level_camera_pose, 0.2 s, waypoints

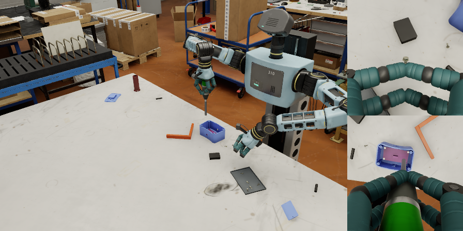R 117 667 1347, 1 100 2, -74 -1 67, 0, tips 21 -3 125, 19 8 128, -19 7 127, -19 -13 130. L 237 859 1112, -54 79 28, 38 -8 92, 0, tips 19 5 108, 19 -4 108, -19 -5 108, -19 5 109. Base. Camera 929, -3 51 86, 100 6 0
R529667587501600502426499567000t500500500i500500500m500500500r500500500 L559715528446579528538492592000t500500500i500500500m500500500r500500500 B500500500

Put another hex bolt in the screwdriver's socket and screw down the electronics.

Rt497512493i500471480m500471479r500535476 L558713534441571539549494587000t500495496i500508494m500509493r500491493
